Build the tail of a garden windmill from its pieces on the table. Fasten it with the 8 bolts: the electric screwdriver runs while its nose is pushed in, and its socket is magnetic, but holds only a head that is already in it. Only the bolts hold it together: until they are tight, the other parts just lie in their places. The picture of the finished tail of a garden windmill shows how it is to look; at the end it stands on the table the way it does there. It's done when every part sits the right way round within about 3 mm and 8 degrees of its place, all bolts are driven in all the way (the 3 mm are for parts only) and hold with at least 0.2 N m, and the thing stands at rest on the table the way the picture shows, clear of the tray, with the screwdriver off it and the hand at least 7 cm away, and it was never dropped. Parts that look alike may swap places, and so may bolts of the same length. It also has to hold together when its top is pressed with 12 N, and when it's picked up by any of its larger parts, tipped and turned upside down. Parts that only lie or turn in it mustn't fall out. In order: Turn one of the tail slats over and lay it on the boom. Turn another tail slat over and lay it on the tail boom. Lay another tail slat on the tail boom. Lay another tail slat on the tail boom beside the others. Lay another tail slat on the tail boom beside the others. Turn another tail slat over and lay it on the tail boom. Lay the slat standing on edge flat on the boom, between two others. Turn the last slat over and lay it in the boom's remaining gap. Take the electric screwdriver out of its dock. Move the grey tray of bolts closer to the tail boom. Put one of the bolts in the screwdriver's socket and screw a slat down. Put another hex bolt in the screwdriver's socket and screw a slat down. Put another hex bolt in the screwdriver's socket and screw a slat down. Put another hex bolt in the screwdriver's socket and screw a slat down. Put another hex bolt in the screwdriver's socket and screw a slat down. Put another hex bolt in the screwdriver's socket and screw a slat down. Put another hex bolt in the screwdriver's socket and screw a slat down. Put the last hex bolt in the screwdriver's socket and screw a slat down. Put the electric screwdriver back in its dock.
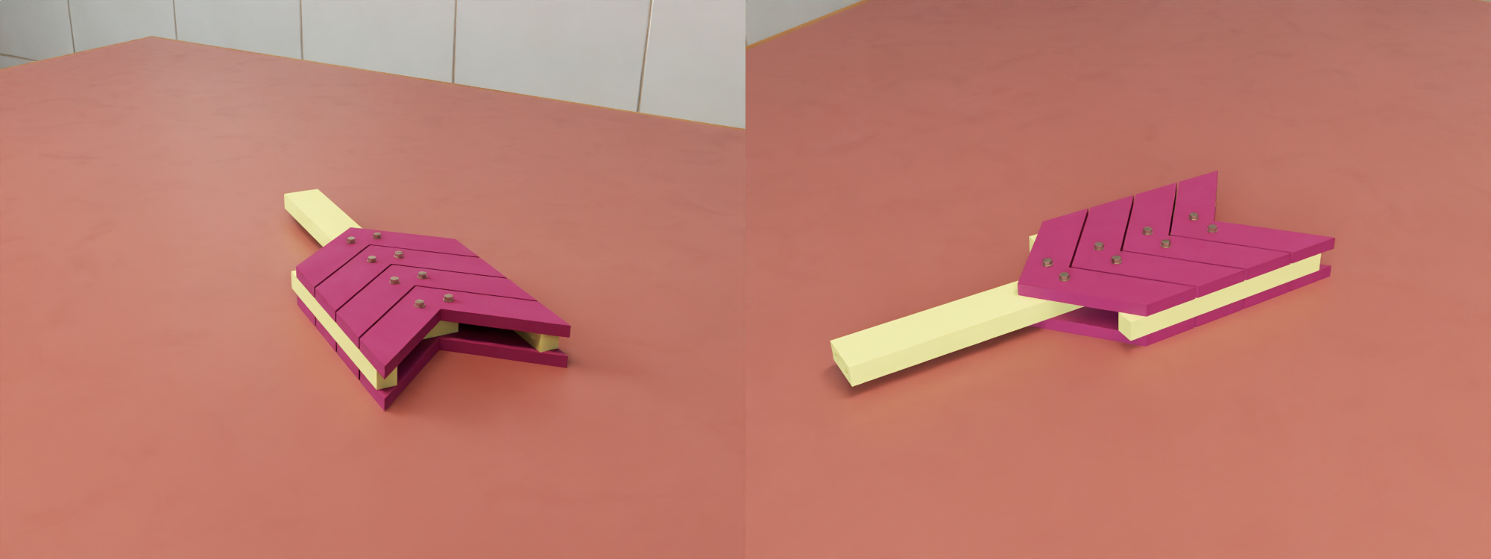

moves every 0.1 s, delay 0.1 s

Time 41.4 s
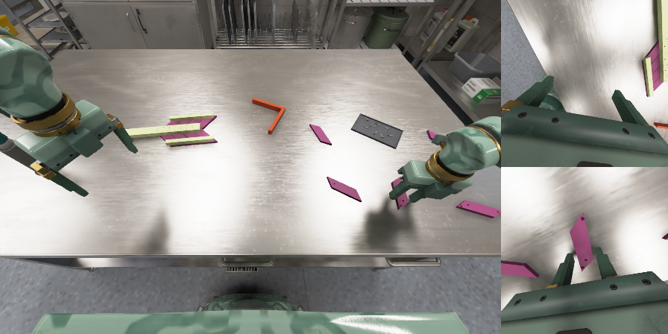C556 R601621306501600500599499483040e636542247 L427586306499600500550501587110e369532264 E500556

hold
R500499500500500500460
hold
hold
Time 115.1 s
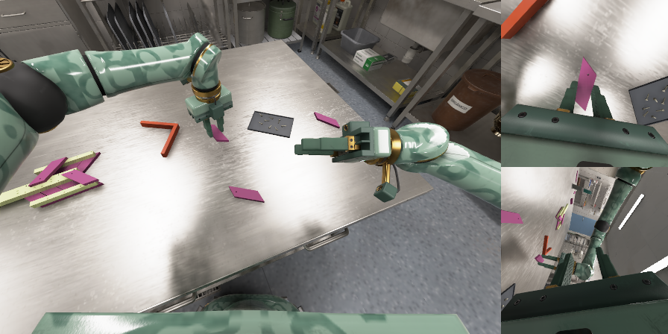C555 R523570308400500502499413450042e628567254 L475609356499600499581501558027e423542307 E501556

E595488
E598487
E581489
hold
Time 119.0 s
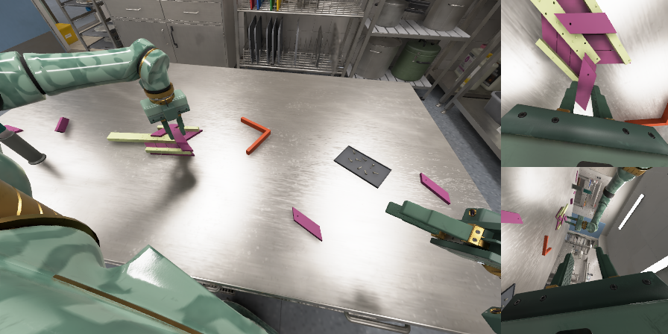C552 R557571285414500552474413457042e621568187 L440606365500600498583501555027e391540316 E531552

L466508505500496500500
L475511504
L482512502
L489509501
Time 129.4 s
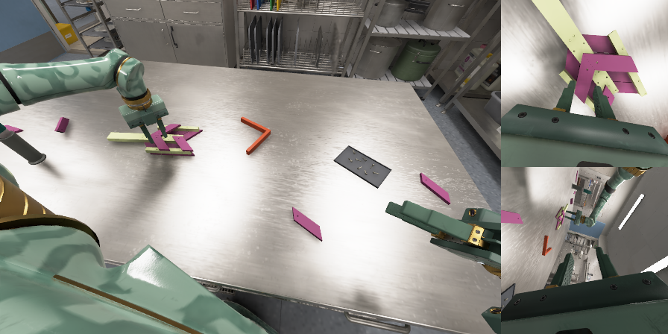C552 R557571285414500552474413457042e621568187 L425611367500600499580500560038e385541309 E531552

L529491481500498500500
L533497479
L539499477500498500500
L543499477500498500500e513497515
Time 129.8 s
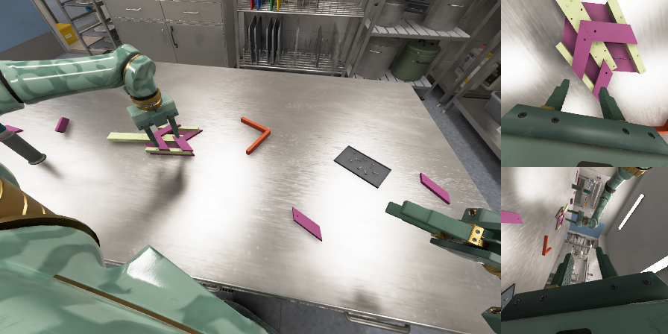C552 R557571286414500552474413457042e621568187 L437607359500600500579501561056e385540310 E531552

L543500475499498500500
L543501473499498500500
L541502474500498500500
L538501476500498499500e521499518
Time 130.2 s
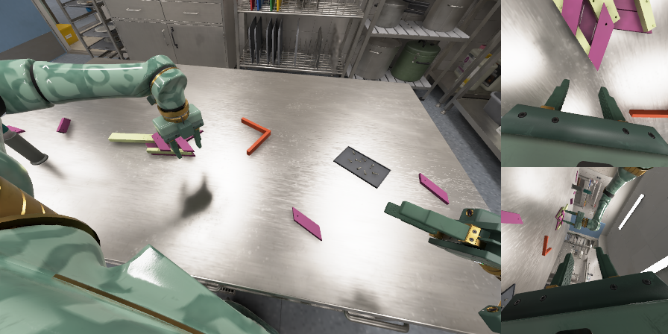C552 R557572286414500552475413457042e621569187 L457608348499600500577501564056e393541318 E531552

L539500475500498499500
L541499475500498499500
L543499473499498500500
L541500473499498500500
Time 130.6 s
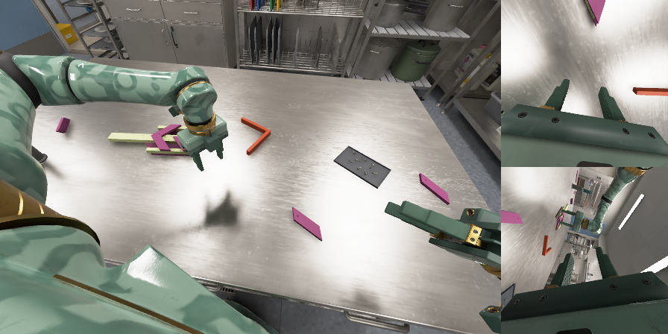C552 R557572286414500552474413457042e621569187 L474608337499600500575500567056e404541326 E531552

L540500475500498499500e538503519
L539500477500498499500
L541499476
L542499474500498500500
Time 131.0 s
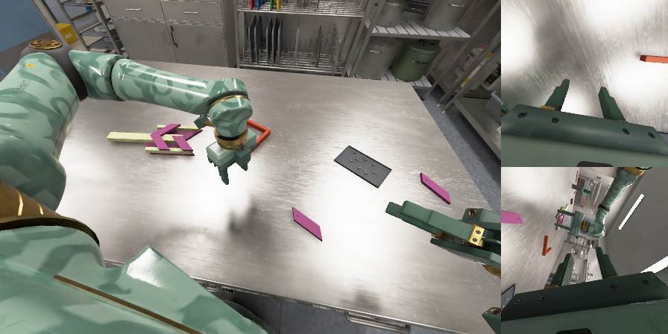C552 R557571285414500552475413457042e621568186 L492607326499600500572501569056e421542335 E531552

L542499473
L540499475500498499500
L540499476499498499500
L539499477499498499500
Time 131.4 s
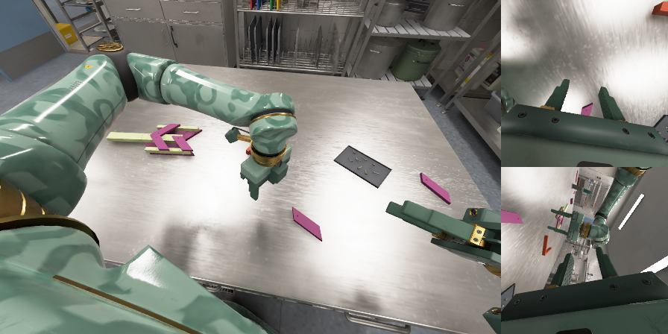C552 R557571285414500552474413457042e621568186 L510607314499600500570501571056e443545338 E531552

L539500477500498499500
L538502477e544502491
L532504481500499500500
L524505485
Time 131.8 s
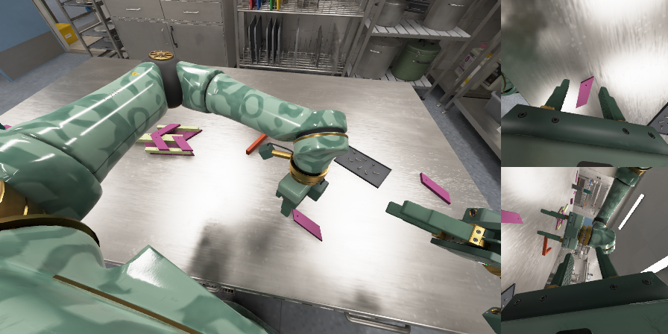C552 R557571285414500552474413457042e621568186 L528608304499600500568501573056e464547336 E531552

L515506490500499499500
L508505495
L503502498
hold
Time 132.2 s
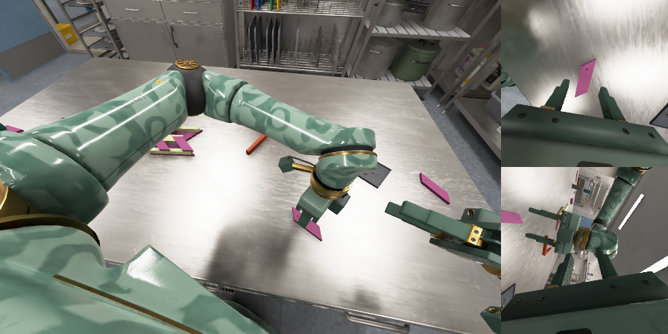C552 R557572286414500552475413457042e621569187 L536611300499600500567501574056e472549333 E531552

hold
hold
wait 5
L500500499500500500484
L500502499
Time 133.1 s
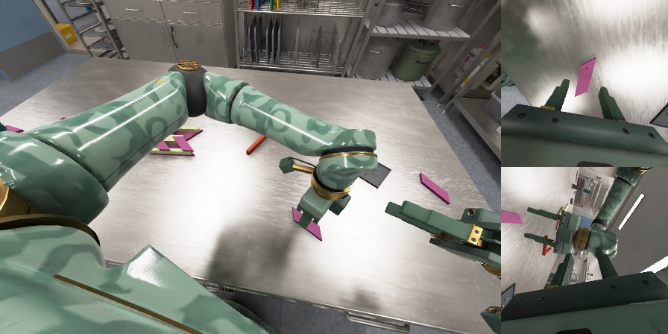C552 R557571286414500552474413457042e621568187 L536611300499600500567501574055e473549333 E531552

L500505499
L500510499
L500515500
L500517500500499500500
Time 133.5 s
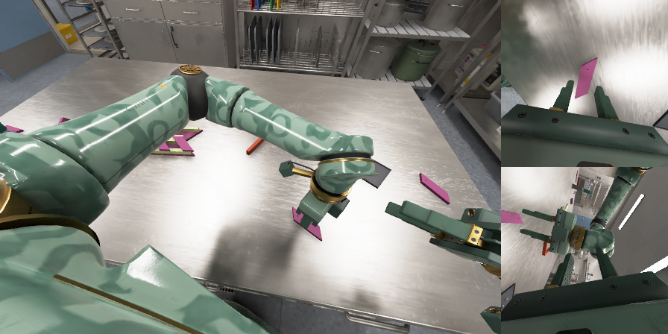C552 R557571286414500552474413457042e621568187 L536614299499600500567501574040e473551333 E531552

L500516499
L500512500
L499509501
L499506500
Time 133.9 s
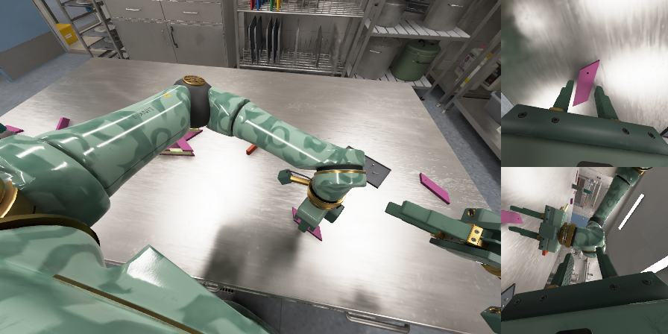C552 R557571286414500552474413457042e621568187 L536621299499600500567501574040e473555332 E531552

L499503500
L500501500
hold
hold
L499500499500500500460
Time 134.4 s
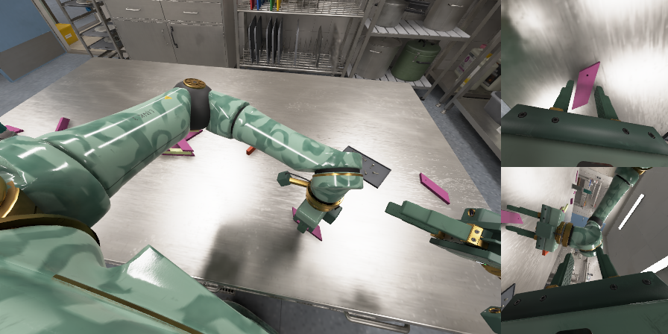C552 R557571286414500552474413457042e621568187 L536622299499600500567501574040e473557332 E531552

hold
hold
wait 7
L500498500
L500496500
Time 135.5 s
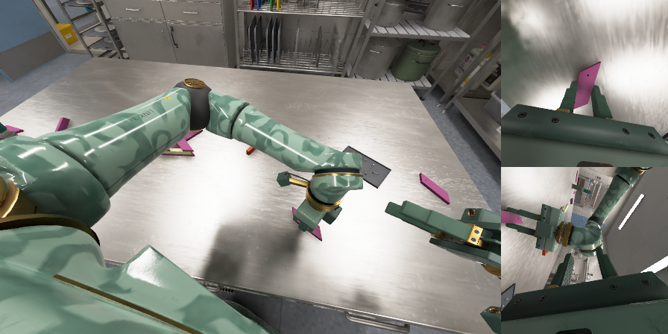C552 R557571286414500552475413457042e621569187 L536622299499600500567501574027e473557332 E531552

L500491499
L500485499
L500482499
L499481499
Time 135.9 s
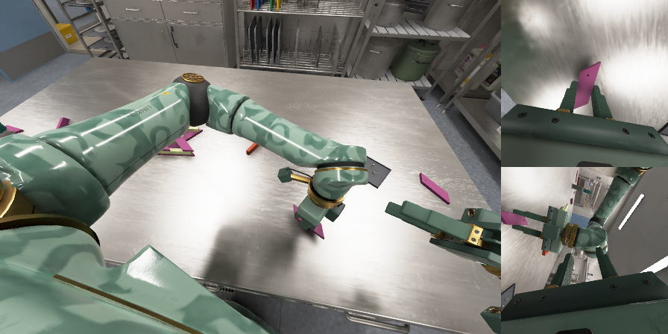C552 R557571286414500552475413457042e621569187 L536618299499600500567501575027e473554332 E531552

L499482500
L499489500
L500494500
L500497499
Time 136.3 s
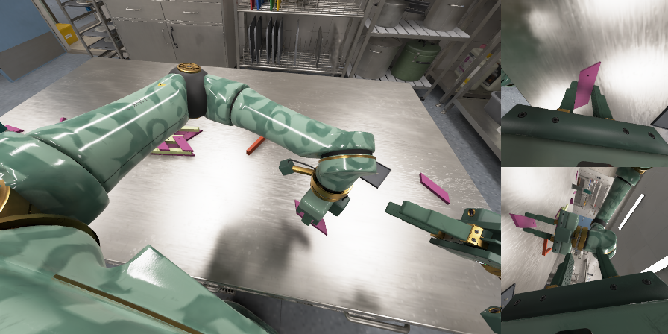C552 R557571286414500552474413457042e621568187 L536612299499600500567501575027e473550333 E531552

hold
hold
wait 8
L498499502501499500500
L494499505501497500500
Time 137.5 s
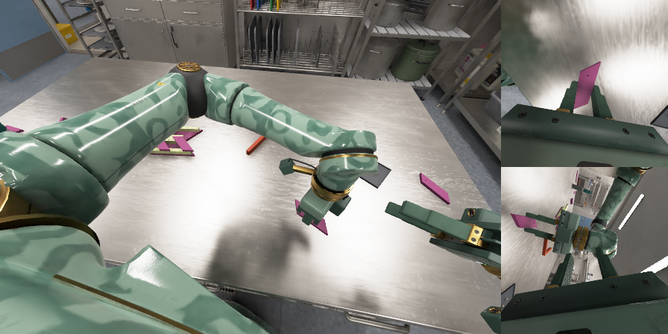C552 R557571286414500552474413457042e621568187 L536611299499600500567501575027e473550333 E531552

L486499512500493500500
L478498520500488500500
L470497527500485500500
L465496530500483500500
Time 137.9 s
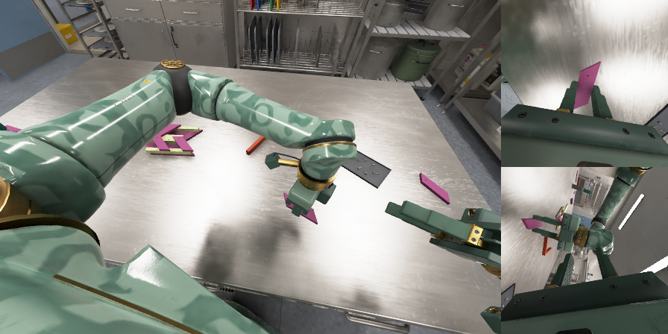C552 R557571286414500552475413457042e621568187 L529611306500600500556500583027e465550335 E531552

L463496532500482500500
L463496532500482500500
L463497532500481501500
L464499532500481501500
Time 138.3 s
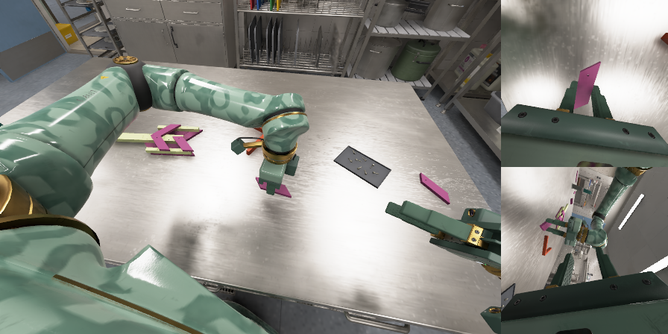C552 R557571286414500552474413457042e621568187 L513609320500600500531500595027e445549338 E531552

L464498532500482500500
L462496532501482500500
L462496533501482500500
L462497534500481500500e466492490
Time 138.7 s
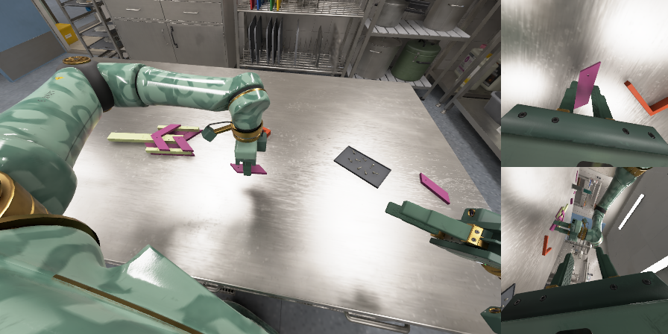C552 R557571286414500552474413457042e621568187 L496608335500600500503500600027e426548335 E531552

L462498534500481501500
L460498535501480501500
L460497534501480500500
L462497532500481500500
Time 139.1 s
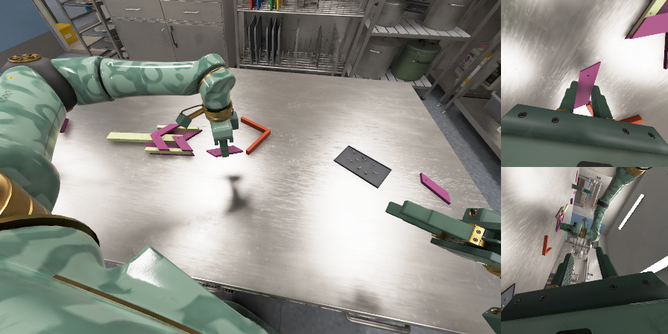C552 R557571285414500552474413457042e621568186 L479607350500600500473500596027e411545330 E531552

L464497532500481500500
L465497533501482500500
L463498533501482500500
L463498532500482500500
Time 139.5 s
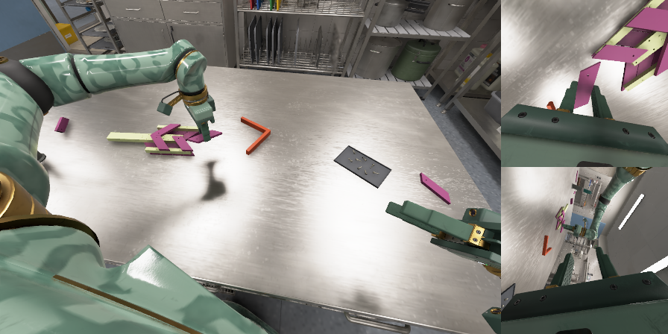C552 R557571285414500552474413457042e621568186 L463606365501600500447500585027e403544325 E531552

L466501530500484500500
L471505526501488501500
L477509521501492501500
L484513514501496500500
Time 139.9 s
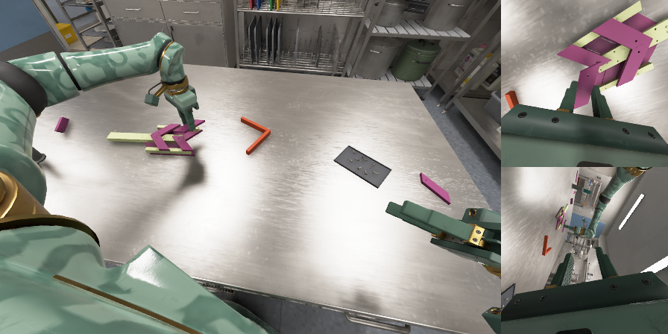C552 R557571285414500552474413457042e621568186 L449607378500600500429500571027e400545324 E531552

L489513509
L494509506
L497504503
hold
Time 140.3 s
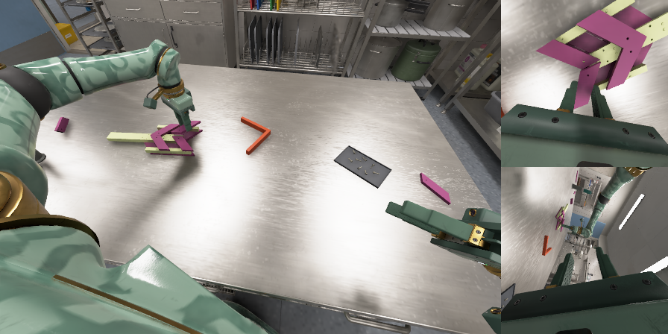C552 R557571285414500552474413457042e621568186 L444612382501600500428500569027e401546324 E531552

hold
L500500499
hold
hold
L500499500
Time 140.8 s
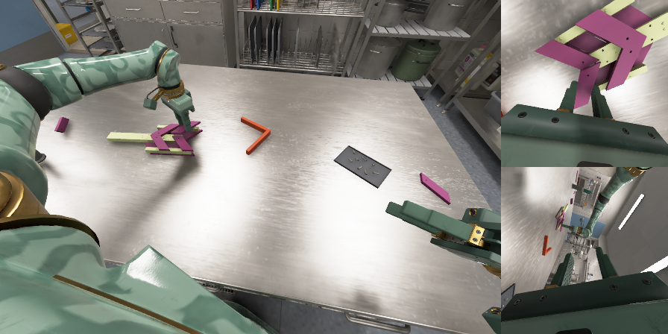C552 R557571285414500552474413457042e621568186 L444612382501600501428500569027e401546324 E531552

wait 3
L500501500
L501503501499500500500
L501505501
L500505500
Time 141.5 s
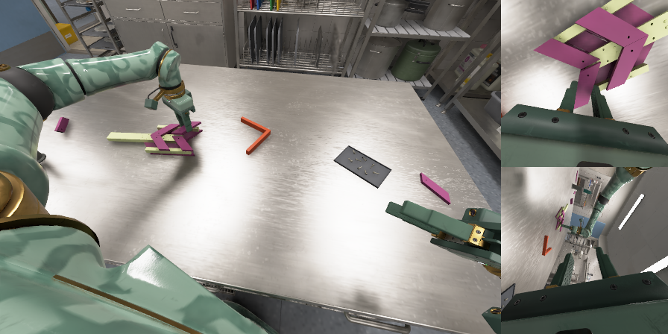C552 R557571285414500552474413457042e621568187 L445613382501600500428501569027e402547324 E531552

L499504499
L499502499
L500503499
L500505499
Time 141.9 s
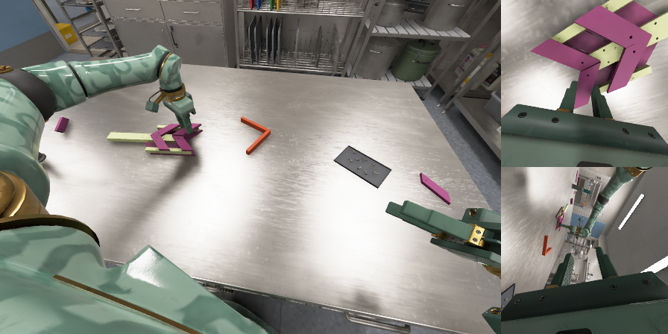C552 R557571285414500552474413457042e621568186 L444615382500600500428501569027e402547324 E531552

L499504499
L500499500
L501499500
hold
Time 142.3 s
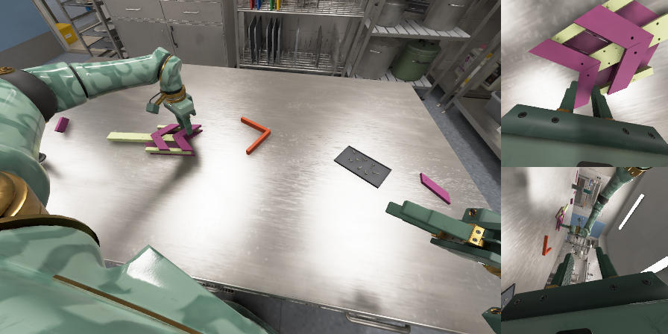C552 R557571285414500552474413457042e621568186 L444616382500600500428501569027e402548324 E531552

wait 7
L500499499
L499498500
L499497500
L499498500
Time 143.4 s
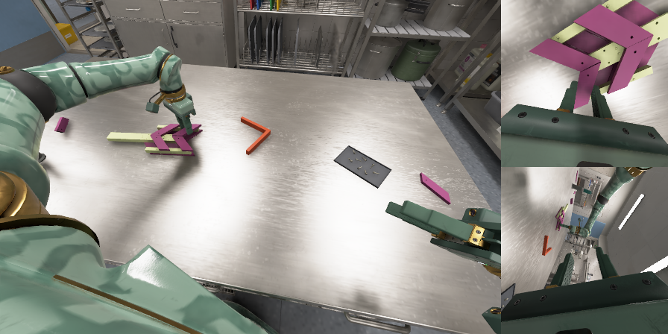C552 R557571285414500552474413457042e621568186 L444616382501600500428501569027e402548324 E531552

L499500500
L499502500
L500503499
hold
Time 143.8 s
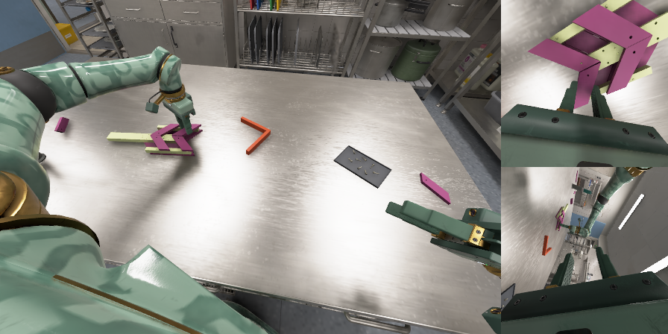C552 R557571285414500552474413457042e621568186 L444616382501600500428501569027e402548324 E531552

L500500500500500499500
hold
hold
hold
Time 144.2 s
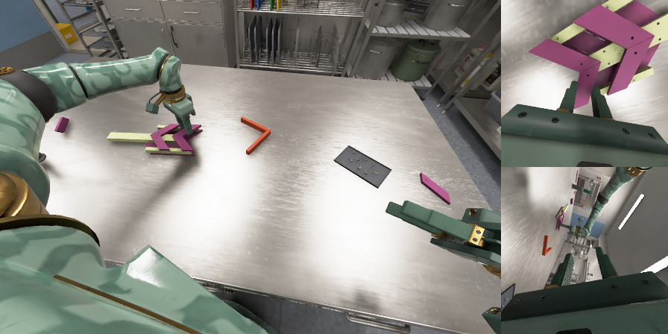C552 R557571285414500552474413457042e621568187 L444617382501600499428501569027e402548324 E531552

hold
hold
hold
hold
L500500501
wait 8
L500500500501500500514
L500500500501500500507
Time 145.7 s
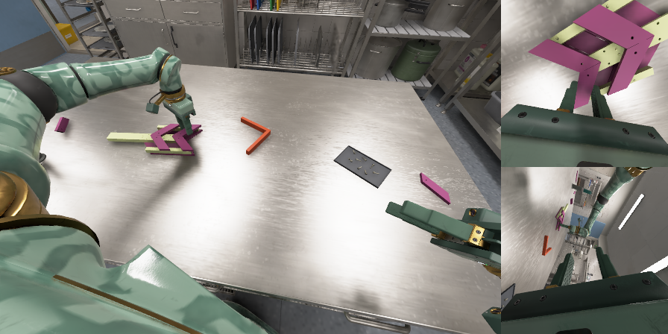C552 R557571285414500552474413457042e621568187 L444617382501600499427501569027e402548325 E531552

hold
hold
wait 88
L500499500
L500496500
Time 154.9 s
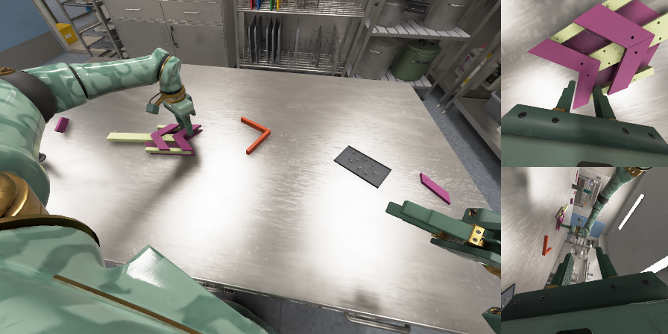C552 R557571285414500552474413457042e621568186 L444617382501600500427501569034e402548324 E531552

L500493500
L499488500
L499485500
L500484500
